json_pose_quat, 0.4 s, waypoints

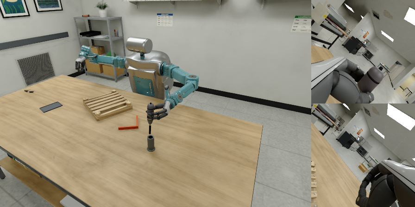R 574 -320 262, 40 14 -90, 85 31 43, 0, tips 17 41 107, 20 51 108, 7 45 63. L 796 455 242, 76 -64 -7, -64 -76 0, 24, tips 15 -27 124, 23 -66 125, 6 -66 124. Base. Camera 1489 902 761, -75 -44 -49, -50 87 -2
{"right": {"position": [0.574, -0.320, 0.262], "rotation": [0.127, 0.561, 0.798, 0.179], "gripper": 0.000, "thumb": [0.017, 0.041, 0.107], "index": [0.020, 0.051, 0.108], "middle": [0.007, 0.045, 0.063]}, "left": {"position": [0.796, 0.455, 0.242], "rotation": [0.233, 0.687, -0.252, 0.641], "gripper": 0.024, "thumb": [0.015, -0.027, 0.124], "index": [0.023, -0.066, 0.125], "middle": [0.006, -0.066, 0.124]}, "base": [0.000, 0.000, 0.000]}

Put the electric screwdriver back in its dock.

{"right": {"rotation": [0.121, 0.563, 0.798, 0.180], "thumb": [0.018, 0.045, 0.104], "index": [0.020, 0.047, 0.105]}, "left": {"position": [0.795, 0.454, 0.237], "gripper": 0.010, "thumb": [0.021, -0.063, 0.109], "index": [0.021, -0.048, 0.118], "middle": [0.005, -0.047, 0.115]}, "base": [0.000, -0.001, 0.000]}
